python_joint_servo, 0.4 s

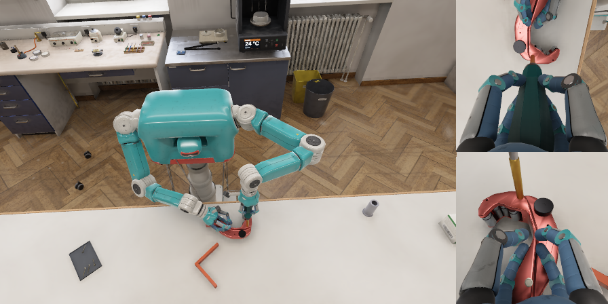R joints 32 -1 -46 90 -143 55 -62, 401 167 812, 22 79 -57, 57 -58 -58, 16, tips 0 -15 123, 14 0 123, 0 15 123, -15 0 123. L joints 71 68 -57 119 -88 94 -69, 403 255 960, 2 -1 -100, -72 -70 -1, 25, tips 0 20 122, 19 0 123, 0 -19 123, -19 0 123. Torso joints 413. Base. Camera 956 196 1930, -67 -1 -74, 2 100 -4
right.servo_j([0.567, -0.015, -0.803, 1.566, -2.491, 0.958, -1.084])
right.gripper.move(0.016)
right.move_thumb(0.000, -0.015, 0.123)
right.move_index(0.014, 0.000, 0.123)
right.move_middle(0.000, 0.015, 0.123)
right.move_ring(-0.015, 0.000, 0.123)
left.servo_j([1.238, 1.179, -0.999, 2.082, -1.528, 1.636, -1.209])
left.gripper.move(0.025)
left.move_thumb(0.000, 0.020, 0.122)
left.move_index(0.019, 0.000, 0.123)
left.move_middle(0.000, -0.019, 0.123)
left.move_ring(-0.019, 0.000, 0.123)
torso.move(0.413)
base.move(0.000, 0.000, 0.000)

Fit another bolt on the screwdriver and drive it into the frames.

right.servo_j([0.724, 0.120, -0.995, 1.556, -2.410, 0.796, -0.887])
right.gripper.move(0.002)
right.move_middle(0.000, 0.009, 0.121)
right.move_ring(-0.017, 0.000, 0.124)
left.servo_j([1.149, 1.133, -0.887, 2.073, -1.567, 1.715, -1.219])
left.gripper.move(0.010)
left.move_thumb(0.000, 0.002, 0.113)
left.move_index(-0.009, -0.004, 0.106)
left.move_middle(0.003, 0.008, 0.106)
left.move_ring(0.008, -0.004, 0.107)
torso.move(0.412)
